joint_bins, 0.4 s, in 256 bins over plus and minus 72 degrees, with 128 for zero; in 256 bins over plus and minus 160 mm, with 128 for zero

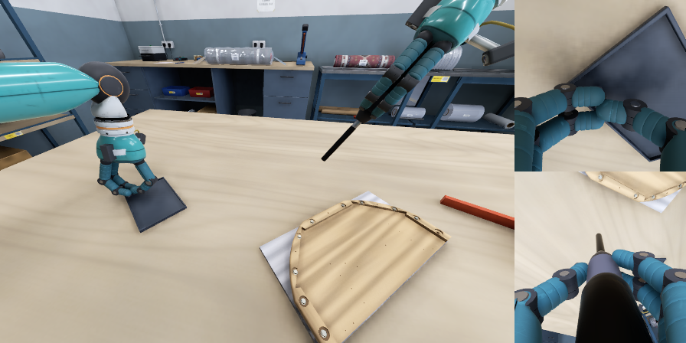R joints 85 53 -71 77 114 -73 -120, 533 -116 217, -6 46 -88, -92 32 22, 19, tips 0 -18 145, 12 18 147, -12 18 146. L joints 41 52 -35 83 63 -99 127, 428 370 12, -19 6 -98, 19 -98 -9, 0, tips 0 5 128, 12 -5 129, -12 -4 130. Torso joints 485. Base. Head 12 36. Camera 194 18 298, 79 16 -59, 20 -98 0

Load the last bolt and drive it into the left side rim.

128 128 128 128 128 128 128 8 128 128 128 128 128 128 128 128 128 130 129 122 129 126 130 112 0 128 128 128 128 128 128 128 128 128 128 128 128 128 128 128
